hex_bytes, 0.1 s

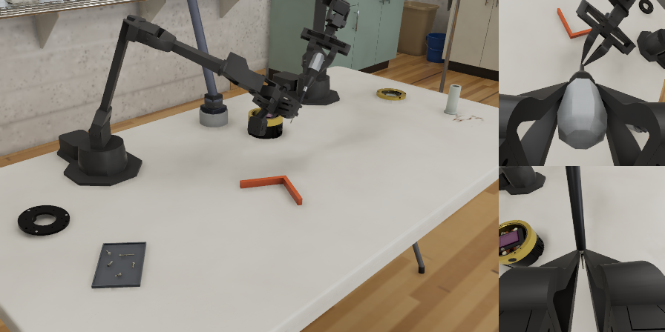R 135 568 1461, 52 64 56, 73 0 -69, 4. L 199 450 1536, -38 82 -44, -92 -28 27, 33. Camera 703, 1 45 89, 100 -2 0

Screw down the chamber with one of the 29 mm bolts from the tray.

80B7FF7FC80080A7F9BE780080080080080080090C
